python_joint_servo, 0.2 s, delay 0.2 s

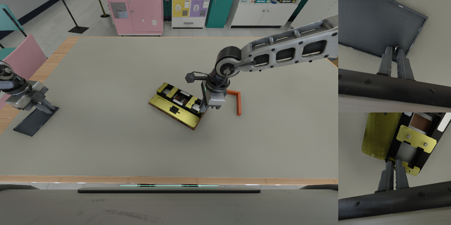R joints 105 36 -126 112 -86 55 160, 393 -135 62, 0 10 -100, 100 -1 0, 6. L joints 62 73 -78 70 -93 72 79, 419 535 15, 0 0 -100, 99 -13 0, 12. Torso joints 365. Base. Head 0 57. Camera 110 0 465, 55 0 -84, 0 -100 0
right.servo_j([1.831, 0.633, -2.205, 1.950, -1.500, 0.960, 2.796])
right.gripper.move(0.006)
left.servo_j([1.074, 1.269, -1.370, 1.225, -1.617, 1.262, 1.383])
left.gripper.move(0.012)
torso.move(0.365)
base.move(0.000, 0.000, 0.000)
head.move(0.000, 0.994)

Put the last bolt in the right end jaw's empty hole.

right.servo_j([1.824, 0.629, -2.208, 1.947, -1.508, 0.954, 2.800])
left.servo_j([1.072, 1.265, -1.371, 1.222, -1.617, 1.258, 1.384])
left.gripper.move(0.007)
